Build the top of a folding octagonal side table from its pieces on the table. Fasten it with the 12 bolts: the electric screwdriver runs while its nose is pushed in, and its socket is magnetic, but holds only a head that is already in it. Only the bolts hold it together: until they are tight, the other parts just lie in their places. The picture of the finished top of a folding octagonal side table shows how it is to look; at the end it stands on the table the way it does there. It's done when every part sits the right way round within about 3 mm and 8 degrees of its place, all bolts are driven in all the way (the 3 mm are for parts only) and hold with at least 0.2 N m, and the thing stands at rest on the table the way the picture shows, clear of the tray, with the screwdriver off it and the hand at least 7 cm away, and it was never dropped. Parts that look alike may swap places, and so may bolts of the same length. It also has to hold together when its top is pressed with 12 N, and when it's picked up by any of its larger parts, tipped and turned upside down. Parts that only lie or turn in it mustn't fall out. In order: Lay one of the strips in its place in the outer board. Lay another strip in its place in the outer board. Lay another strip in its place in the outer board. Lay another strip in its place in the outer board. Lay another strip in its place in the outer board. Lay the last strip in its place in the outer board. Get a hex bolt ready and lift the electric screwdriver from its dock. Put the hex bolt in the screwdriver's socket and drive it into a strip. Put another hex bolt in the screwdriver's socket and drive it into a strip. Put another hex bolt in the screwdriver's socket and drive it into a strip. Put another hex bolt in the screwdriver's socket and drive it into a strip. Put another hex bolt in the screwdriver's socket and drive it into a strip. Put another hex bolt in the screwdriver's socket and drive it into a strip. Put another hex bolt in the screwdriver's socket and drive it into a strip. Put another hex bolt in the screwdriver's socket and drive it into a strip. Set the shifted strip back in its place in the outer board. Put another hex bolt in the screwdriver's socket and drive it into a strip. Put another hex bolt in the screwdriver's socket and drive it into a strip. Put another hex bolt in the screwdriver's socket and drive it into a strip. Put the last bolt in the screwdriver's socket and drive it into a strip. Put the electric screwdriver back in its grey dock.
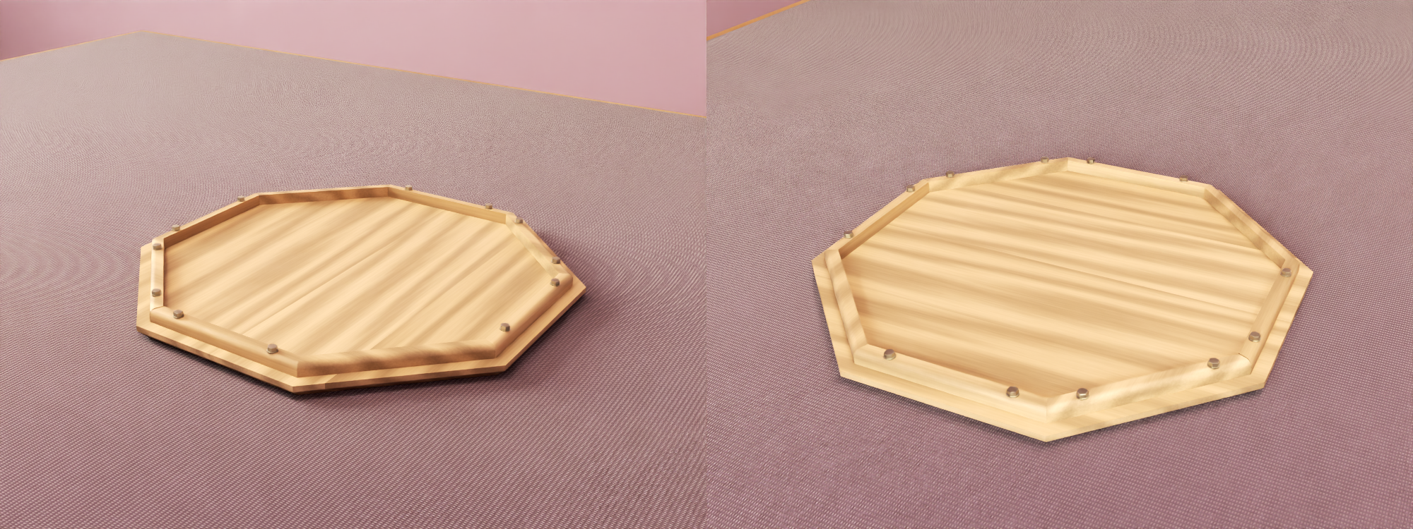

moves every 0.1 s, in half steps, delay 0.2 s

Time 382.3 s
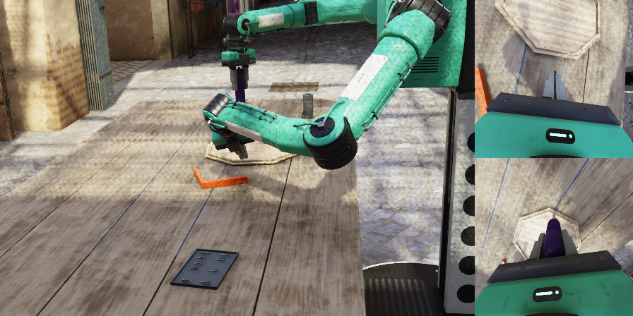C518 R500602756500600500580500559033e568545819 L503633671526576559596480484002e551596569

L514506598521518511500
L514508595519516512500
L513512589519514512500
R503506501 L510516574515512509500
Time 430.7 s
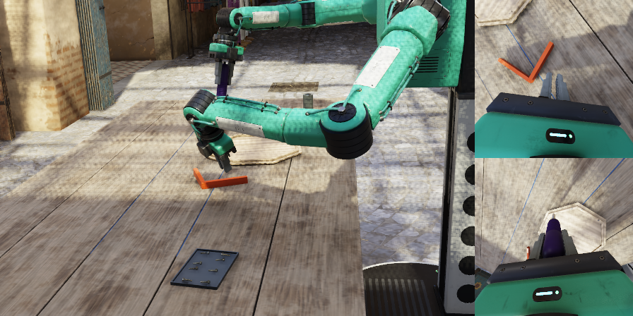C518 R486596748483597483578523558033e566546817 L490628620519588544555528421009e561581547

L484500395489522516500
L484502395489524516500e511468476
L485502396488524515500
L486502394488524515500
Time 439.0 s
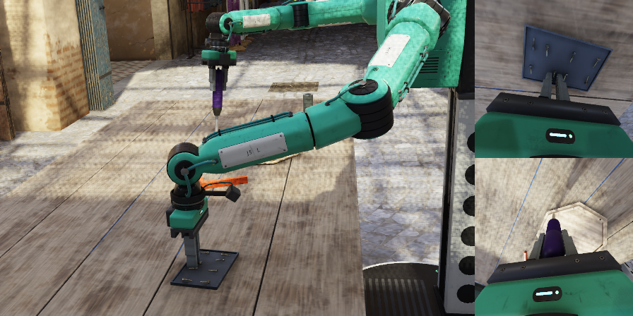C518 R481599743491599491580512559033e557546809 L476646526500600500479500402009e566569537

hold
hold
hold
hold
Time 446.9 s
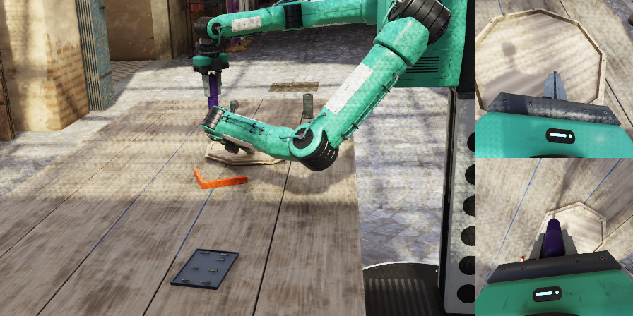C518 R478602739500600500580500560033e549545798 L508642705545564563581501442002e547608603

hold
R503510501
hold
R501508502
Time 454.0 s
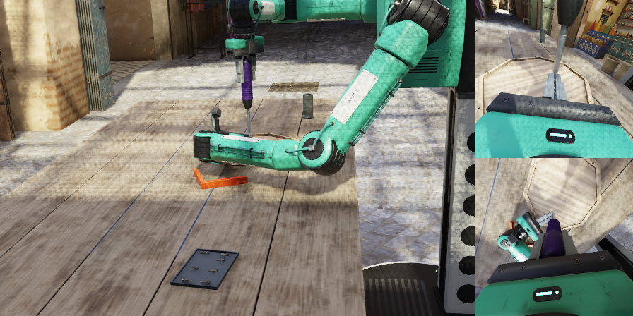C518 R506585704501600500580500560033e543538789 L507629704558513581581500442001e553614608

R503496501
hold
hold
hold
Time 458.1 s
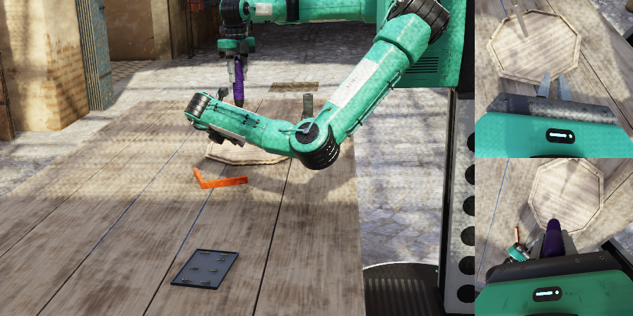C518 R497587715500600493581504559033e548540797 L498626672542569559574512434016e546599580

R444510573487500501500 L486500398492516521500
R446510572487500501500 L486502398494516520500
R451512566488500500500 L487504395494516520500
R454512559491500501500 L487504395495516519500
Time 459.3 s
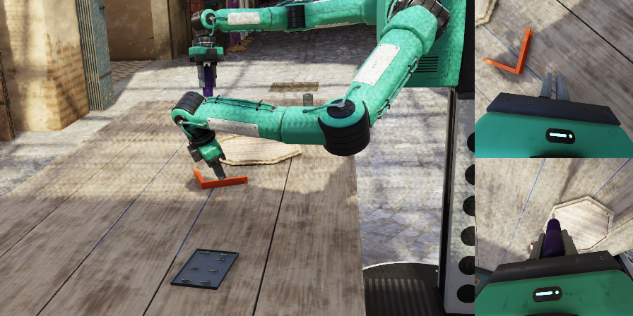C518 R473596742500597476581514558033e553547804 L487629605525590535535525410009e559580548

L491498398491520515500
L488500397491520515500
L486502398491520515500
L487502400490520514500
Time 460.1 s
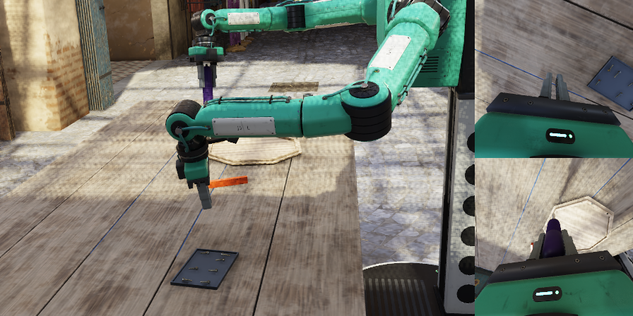C518 R473596742500597476581514558033e553547804 L481630563513598518504518402009e566571538

L485504401489520512500
L484508402489520512500
L483512409487518510500
L486516417487518510500
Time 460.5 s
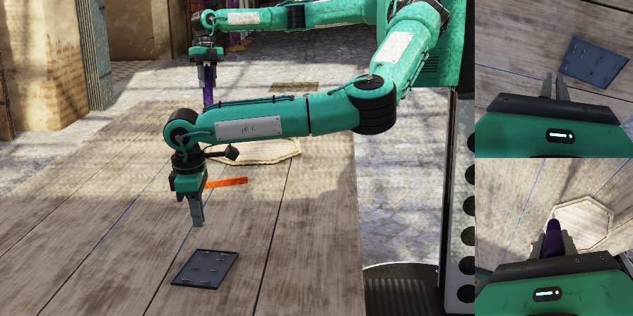C518 R473596742500597476581514558033e553547804 L477632539506600508486509401009e568567536

L489522434491514508500
L493528450494510506500
L496526472495506503500
L503520489
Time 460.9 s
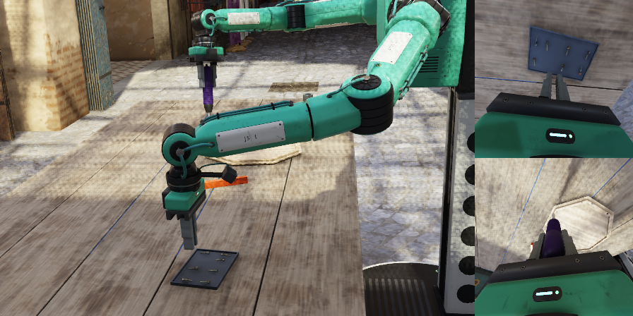C518 R473596742500597476581514558033e553547804 L475636524501600502476502403009e566567537

L504510500
hold
hold
hold
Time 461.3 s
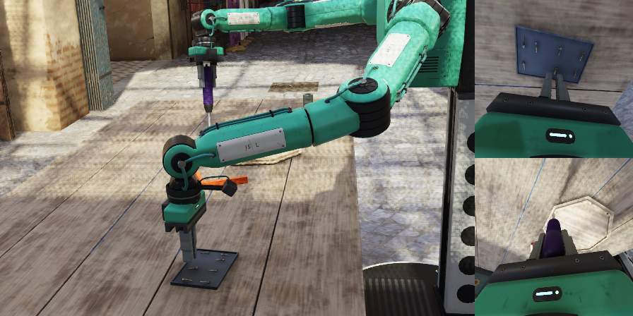C518 R473596742500597476581514558033e553547804 L475640521500600500474500404009e565569538

hold
hold
hold
hold
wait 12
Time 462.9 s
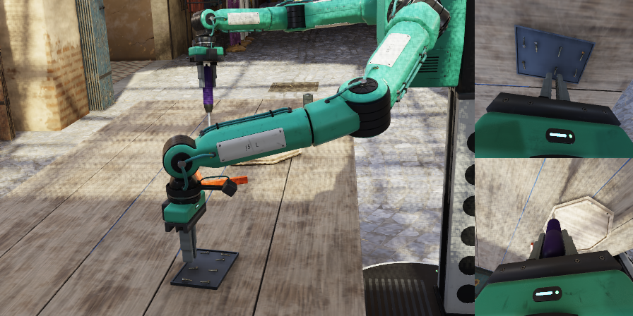C518 R473596742500597476581514558033e553547804 L475640521500600500474500403009e565569538

hold
hold
hold
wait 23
R503496501 L501498502
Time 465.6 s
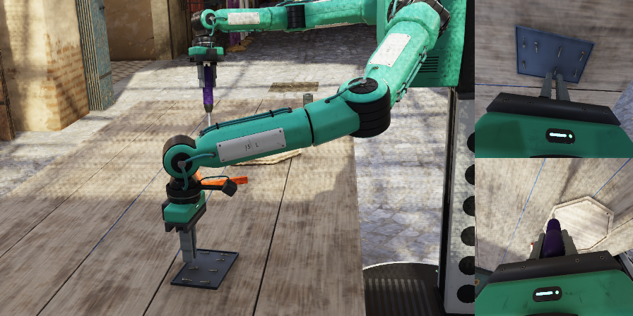C518 R473596742500597476581514558033e553547804 L475640521500600500474500403009e565569538

R506500494 L501502502500504500500
R506502487 L502508499500508500500
R505504490 L503510498501508502500
R502506496 L503510498
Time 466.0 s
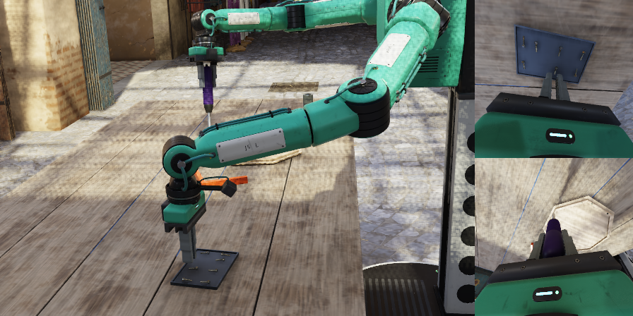C518 R474596742500597476581514557033e553548804 L474641522500600500473500404009e565569538

R501506502 L503508501
R502502503 L501508502
R502500503 L503506501
R502498503 L503504501
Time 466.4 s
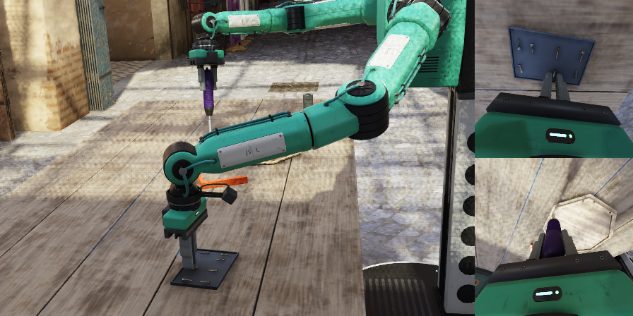C518 R474598740500597476581514558033e553549803 L474644521500600501469501405009e565570539

R502498503 L503504501
R503500505 L502502503
L504500502
L504500502
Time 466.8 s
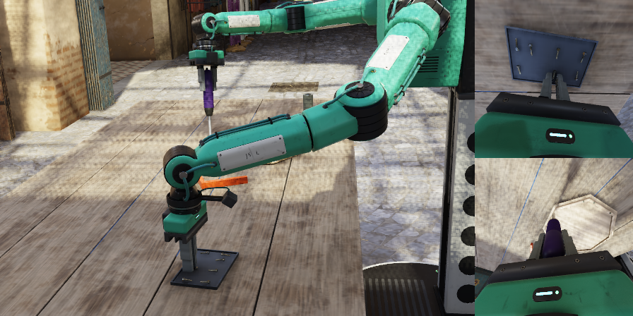C518 R474599740500597476581514557033e553549803 L474645521500600501469501405009e564571540

R502500496507500500500
R503498486512500500500
R501496476516500499500
R501494476517500501500
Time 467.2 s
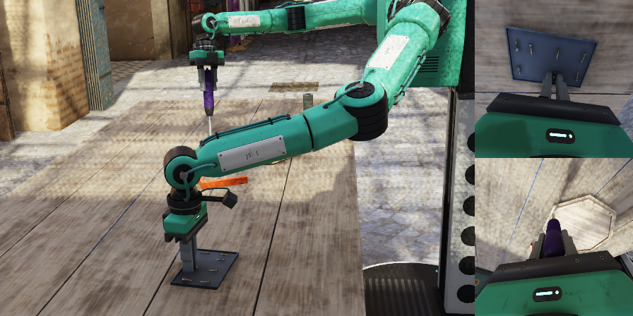C518 R474599740500598478581513558033e552548802 L474646521500600500469500405009e564571540

R502494485510500501500
R502494496503500501500
hold
R503496501
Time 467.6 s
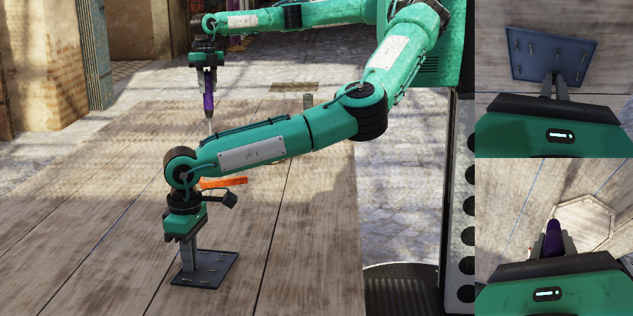C518 R474599736500599488581508559033e549546798 L474646521500600501469500405009e564571539

hold
hold
hold
hold
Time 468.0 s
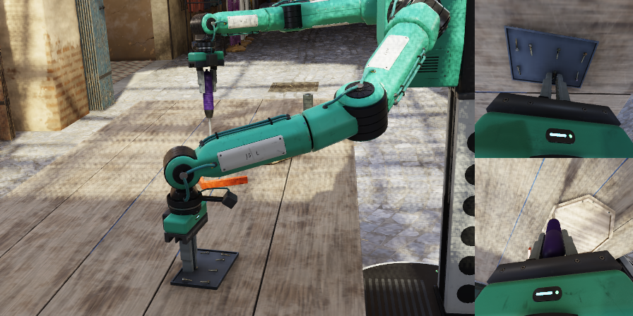C518 R474599736500599488581507559033e549546798 L474646521500600500469500405009e564571540

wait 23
R502496499502500499500 L504500502500500500491
R503496489507500500500
R505498478514500500500
R504500476516500499500
R501502483512500500500
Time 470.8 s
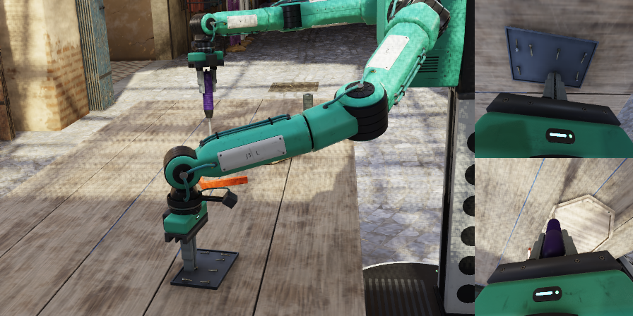C518 R474599735500599490581506559033e548546797 L475646521500600500469500405002e564571539

R502504492507500500500 L500490500
R502504496 L500478504500498500500
R503508501 L505466523502494499500
R504510502 L512460549504490495500e507486489
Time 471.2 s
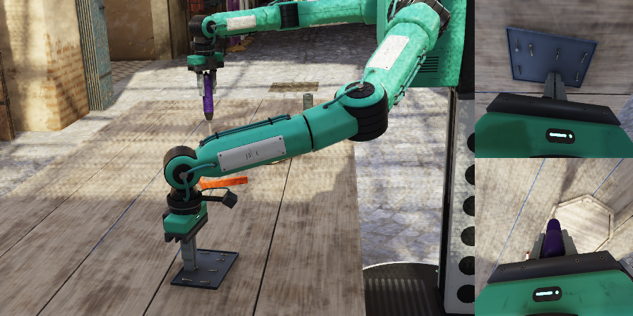C518 R474600730500600500581500559033e545544791 L474645521500600501469501405002e564570539

R503510501 L520464577507486493500
L522472597511482491500
L525482605513480490500
L526490606513480490500
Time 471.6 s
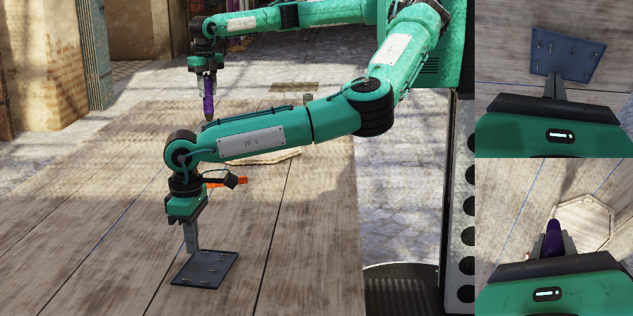C518 R474601730500600500581500559033e545545791 L477638533503600504478505403002e568568536

L527492608511478488500
R504506502 L527492612511478488500
R503506505 L524492615510480486500
L520492615510480486500e482518521
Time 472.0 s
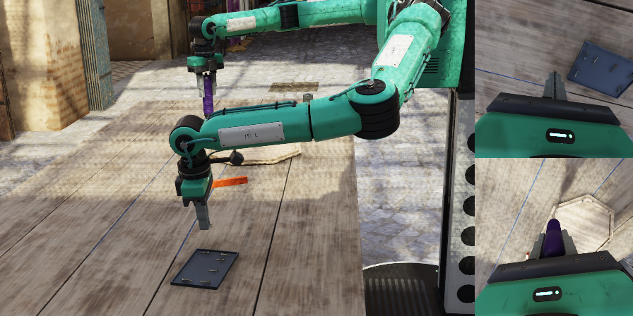C518 R474601730500600500581500559033e545545791 L482636556509599513494514401002e569570536

L520490615510480486500
R501508502 L520490612509480488500
L521494609509480488500
R501506502 L520498608508480486500
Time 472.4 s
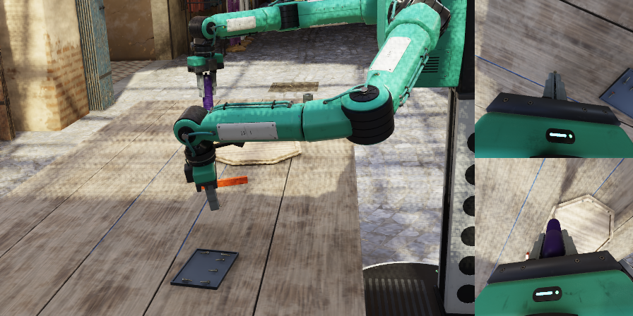C518 R474601730500600499581500559033e545545791 L486634580516596522511521403002e566575540

L521498609509480485500
R504508502 L523496608509480485500
L522496607507480484500
L520498608507482484500
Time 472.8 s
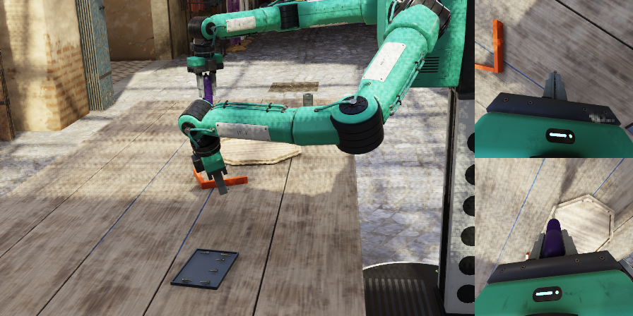C518 R474601730501600500581500559033e545545791 L490634604522593531528524407002e562582547

L523498608507482484500e476530541
R501508502 L526496606507482484500
L524494607507482484500
R503508501 L519494606507482484500
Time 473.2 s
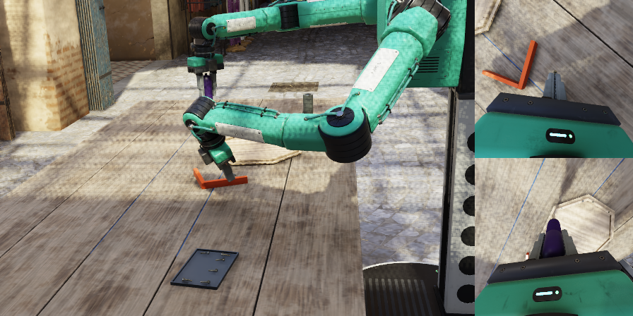C518 R474601730500600499581500559033e545545791 L495634627528588539544524413002e557588556

L514494606506482482500
L514494606505482481500
L517496607505482481500
R503506501 L521498605506484482500
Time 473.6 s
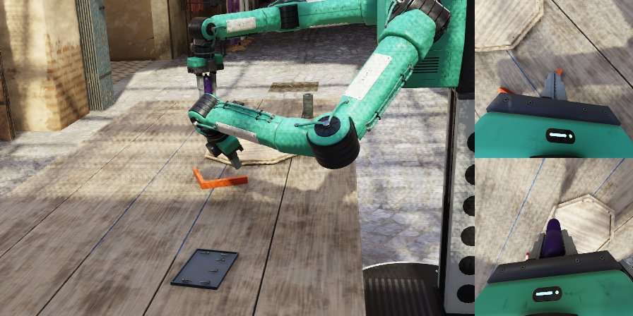C518 R474601730500600500581500559033e545545791 L498633647533583546556522420002e553594565

L522500607506484482500
L522500607505484481500
R503508501 L521502605503484482500
L518504604502484480500
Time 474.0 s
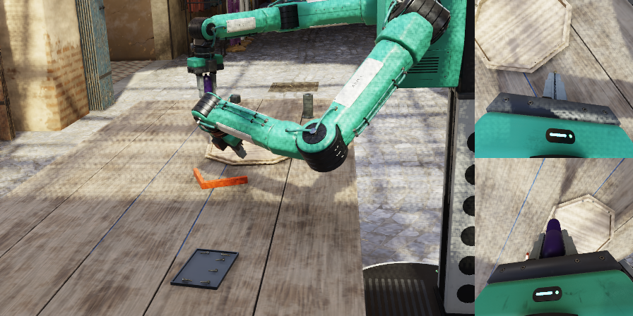C518 R474601730500600500581500559033e545545791 L502633674539575554570514430002e548602582

L516510598503486482500
L515514589504488483500e493514565
L513522570503490486500
R503508501 L507526550502492492500
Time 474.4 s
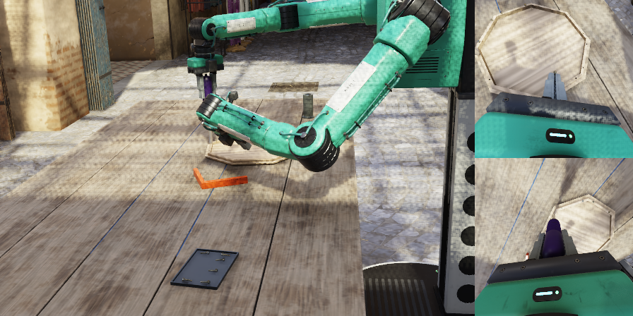C518 R474602730500600500581500559033e545545791 L505634693543569559578505437002e546605594

L505524527500496496500
L504516510
L503512501
L503510498
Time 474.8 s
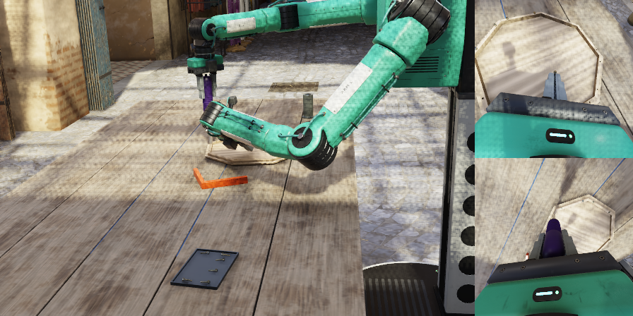C518 R474602730500600499581500559033e545545791 L507640705545564562581500442002e546608603

R503508501 L502508499
L502506499
R500508500 L503506501
R500508500 L503506501
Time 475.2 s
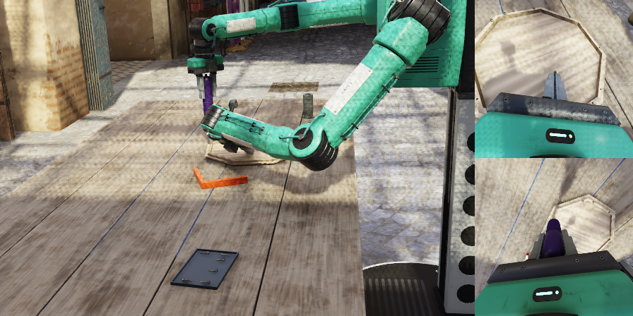C518 R474602730500600499581500559033e545546791 L507642705545565562581500442002e547609604

hold
R503508501
hold
hold
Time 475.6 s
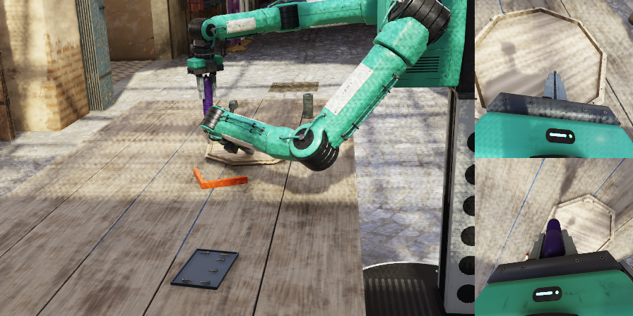C518 R474602730500600500580500560033e544546791 L507642705545564562581500442002e547609604

hold
R503508501
hold
hold
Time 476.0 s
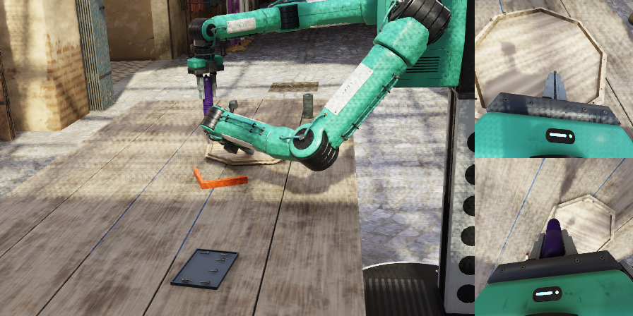C518 R474602730500600500581500559033e545546791 L507642705545564562581500442002e547609604

hold
hold
hold
hold
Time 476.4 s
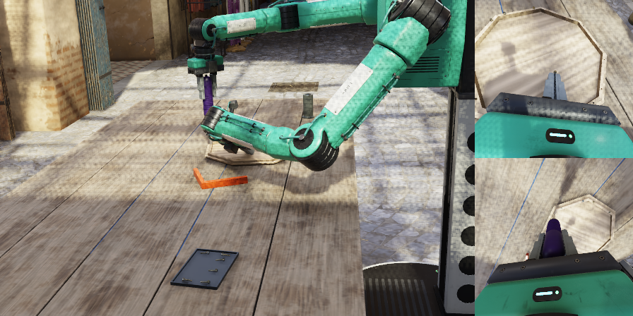C518 R474602730500600500581500559033e545546791 L507642705545564562581500442002e547609604

hold
hold
hold
hold
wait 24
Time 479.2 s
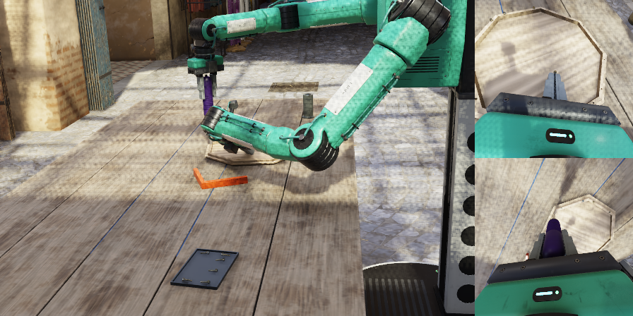C518 R474602730500600500581500559033e545546791 L507642705545564562581500442002e547609604

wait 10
R501502502
R501492502
R503472501
R503450498
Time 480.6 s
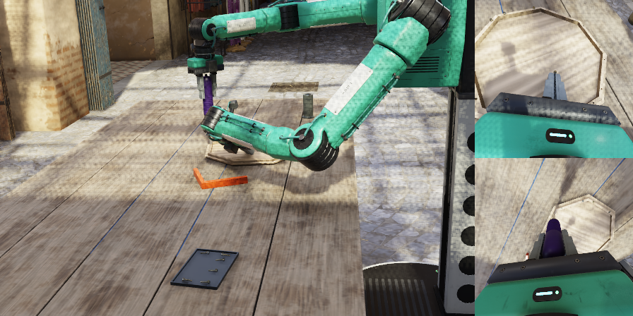C518 R474602730500600499581500559033e545545791 L507642705545564562581500442002e547609604

R513422490
R526414481
R544424468 L503500501
R563442454 L503492501502500499500
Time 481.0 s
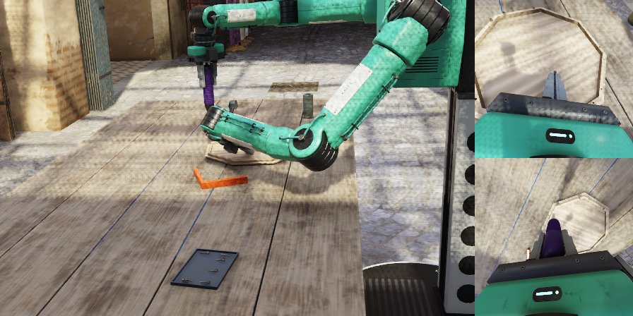C518 R476588728500600500581500559033e545539792 L507642705545564562581500441002e547609603

R575462442 L503478501508500495500
R579476437 L502466499519500488500
R576486441 L501462497528500480500
R571492447e494494490 L501462497535500473500
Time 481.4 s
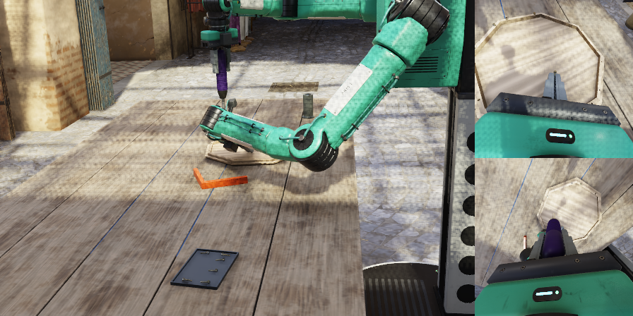C518 R491579717500600500581500559033e545535792 L507639705547558566581500441002e548609603

R559496454 L501464497537500472500
R548498463 L501468497534500474500
R533504477 L502476496530500479500
R519506488 L502480499524500485500
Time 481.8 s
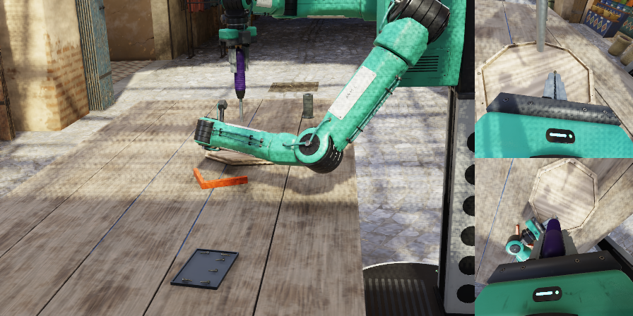C518 R503578707500600500581500559033e544534791 L507631704556529578581500442002e551612606

R508504495 L502486499516500488500
L503490498509500492500
R503498501
L503496501
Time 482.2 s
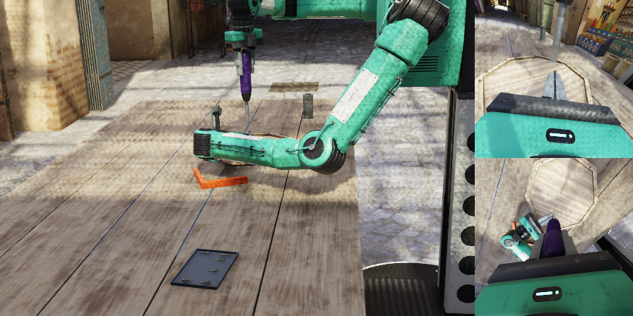C518 R506580706500600500581500559033e543535790 L507628704558514580581500442002e553614609

hold
hold
hold
hold
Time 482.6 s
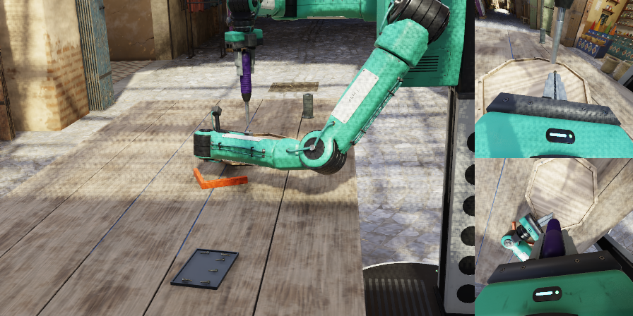C518 R506580706500600500581500559033e544535790 L507628704558513581581500442002e553614609

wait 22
R503498498
R506502494
R507506493
R507508493
R507508493
R504508495
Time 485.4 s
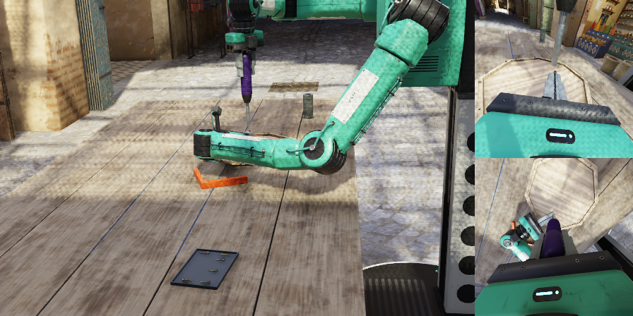C518 R506581705500600500581500559033e543536790 L507628704558513581581500442002e553614609

R503506498
R503506501
R501508502
R502512503
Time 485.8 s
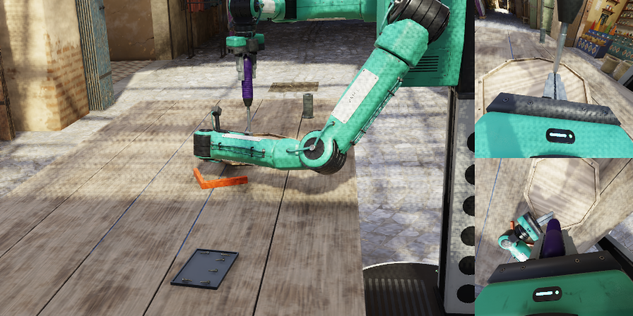C518 R507584704500600500581500559033e543537789 L507628704558513581581500442002e553614609

R504512502
L502492499
hold
R503498501
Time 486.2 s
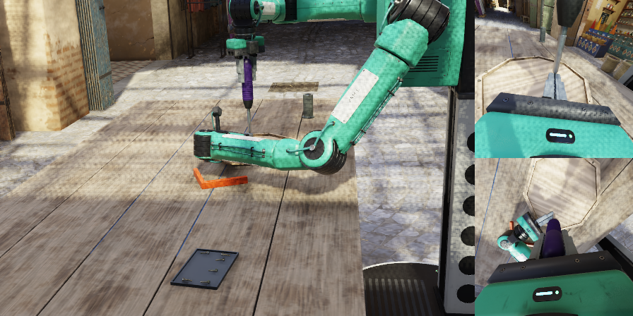C518 R507586704500600499581501559033e543539790 L507629704558514580581500442001e553614609

R503494501
R503494501
hold
L502496499502500499500
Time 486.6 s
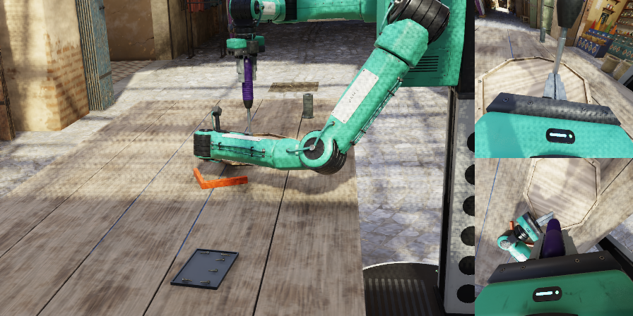C518 R507585704500600499581501559033e543538790 L507628704558514580581500442001e553614609

hold
hold
hold
hold
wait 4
